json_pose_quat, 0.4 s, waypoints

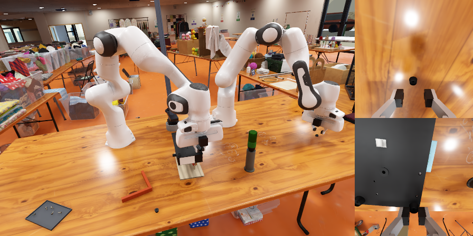R 511 15 156, 0 -1 -100, 0 100 -1, 13. L 411 770 39, 0 0 -100, 97 26 0, 32. Camera 1190 -217 651, -88 19 -43, 24 97 -7
{"right": {"position": [0.511, 0.015, 0.156], "rotation": [0.000, -0.002, -1.000, 0.003], "gripper": 0.013}, "left": {"position": [0.411, 0.770, 0.039], "rotation": [0.000, -0.609, -0.793, 0.001], "gripper": 0.032}}

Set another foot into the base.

{"right": {"position": [0.510, 0.014, 0.152], "gripper": 0.010}, "left": {"position": [0.410, 0.770, 0.019], "rotation": [0.000, -0.609, -0.794, 0.000]}}
